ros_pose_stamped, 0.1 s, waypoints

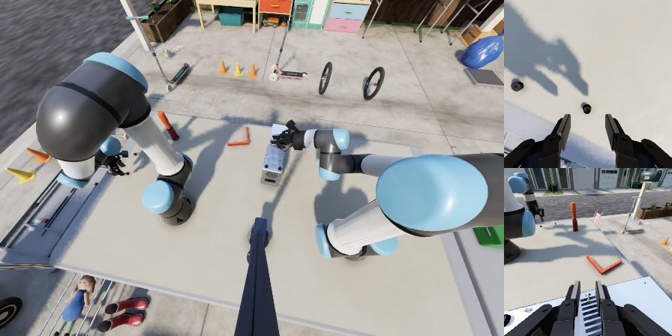R 420 -11 221, 25 84 -49, 96 -29 0, 22. L 206 775 62, 0 0 -100, -87 -50 0, 50. Camera -95 12 846, 48 9 -87, 18 -98 0
right_pose: {position: {x: 0.4197, y: -0.0111, z: 0.2215}, orientation: {x: -0.692, y: -0.515, z: -0.405, w: 0.303}}
right_gripper: {position: 0.0224}
left_pose: {position: {x: 0.2060, y: 0.7747, z: 0.0622}, orientation: {x: 0.866, y: -0.499, z: 0.001, w: 0.001}}
left_gripper: {position: 0.0498}

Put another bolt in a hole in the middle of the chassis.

right_pose: {position: {x: 0.4203, y: -0.0108, z: 0.2021}, orientation: {x: -0.690, y: -0.512, z: -0.410, w: 0.306}}
left_pose: {position: {x: 0.2064, y: 0.7751, z: 0.0631}, orientation: {x: 0.866, y: -0.499, z: 0.001, w: 0.001}}
